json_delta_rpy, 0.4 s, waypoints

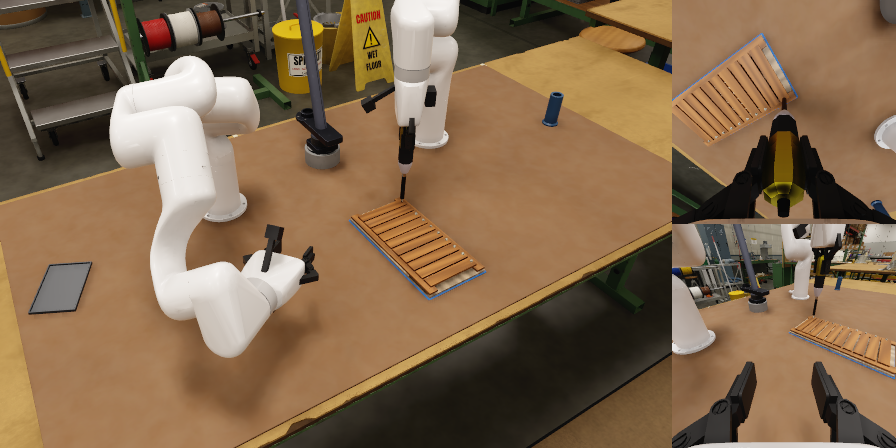R 456 -326 146, -63 75 -19, 77 64 0, 60. L 303 59 215, 0 1 -100, -87 50 1, 33. Camera 1214 -668 900, -67 39 -64, 51 86 -1

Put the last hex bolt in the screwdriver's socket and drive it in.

{"right": {"position": {"x": -0.1, "y": 0.1, "z": -0.2}}, "left": {"position": {"x": -0.8, "y": 2.2, "z": 2.5}, "rotation": {"roll": -0.1, "pitch": 0.1, "yaw": 0.0}, "grip": 0.00}}
